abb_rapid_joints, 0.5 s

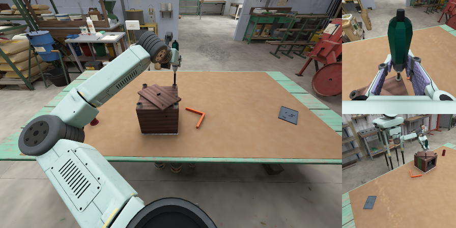R joints -60 96 65 106 107 58 -33, 873 -17 334, 82 -31 -48, -35 -94 1, 28. Torso joints 600. Base. Head 0 43. Camera 239 0 575, 73 0 -68, 0 -100 0
MoveAbsJ [-59.7,96.1,65.2,106.0,107.2,58.2,-33.5], vmax, fine, tool0;
g_MoveTo 28.5;
Set_torso [600.3];
Set_base [0.0,0.0,0.0];
Set_head [0.3,43.0];

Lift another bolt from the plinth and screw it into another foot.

MoveAbsJ [-59.9,96.0,65.1,106.0,107.0,58.1,-33.3], vmax, fine, tool0;
g_MoveTo 0.0;
Set_base [0.2,-0.2,0.0];
